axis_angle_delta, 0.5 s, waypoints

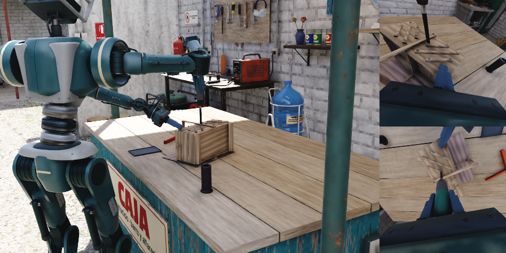R 509 -385 332, 1 -15 -99, 57 81 -12, 32. L 421 -312 169, 12 -88 -47, -99 -13 -1, 0. Base. Camera -1197 -972 599, 91 34 -24, 35 -94 -3

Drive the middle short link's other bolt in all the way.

right position: -0.7 -0.3 0.1; rotation: 0.39 -0.92 0.01 1.5; gripper: 0.0
left position: 0.0 0.0 -0.1; rotation: 0.99 -0.08 -0.06 0.2
base: 0.0 0.0 0.0
